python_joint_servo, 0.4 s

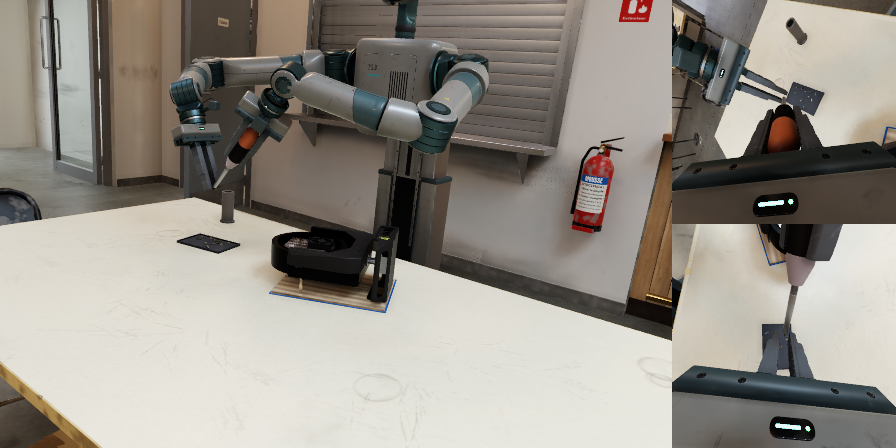R joints 81 46 -92 92 -78 64 -50, 646 -201 172, 0 43 -90, 100 0 0, 16. L joints 71 18 -67 87 -92 69 -81, 649 -104 267, -1 -65 -76, -61 61 -51, 35. Torso joints 760. Base. Camera 1597 917 475, -78 -57 -26, -60 79 8
right.servo_j([1.406, 0.807, -1.602, 1.597, -1.356, 1.117, -0.872])
right.gripper.move(0.016)
left.servo_j([1.237, 0.311, -1.171, 1.523, -1.597, 1.210, -1.411])
left.gripper.move(0.035)
torso.move(0.760)
base.move(0.000, 0.000, 0.000)

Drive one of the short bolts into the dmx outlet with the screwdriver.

right.servo_j([1.410, 0.813, -1.600, 1.601, -1.353, 1.123, -0.873])
right.gripper.move(0.009)
left.servo_j([1.237, 0.312, -1.170, 1.524, -1.595, 1.211, -1.411])
left.gripper.move(0.025)
